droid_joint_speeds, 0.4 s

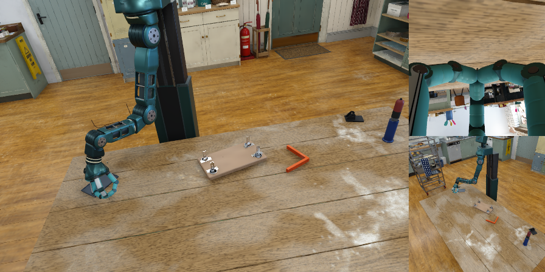R joints 28 12 91 -3 -75 -104, 519 -143 75, 47 41 -78, -5 90 44, 0, tips 0 -8 136, 8 4 136, -8 4 136. Torso joints 715. Base. Camera 1237 426 870, -81 -16 -56, -12 99 -11

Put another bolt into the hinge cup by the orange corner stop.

[-0.27, -0.19, 0.29, 0.16, -0.17, 0.74, 1.00, 0.000, 0.000, 0.000, 0.000, 0.000, 0.000, -0.002, 0.000, 0.000, 0.000, 0.000, 0.000, 0.000]
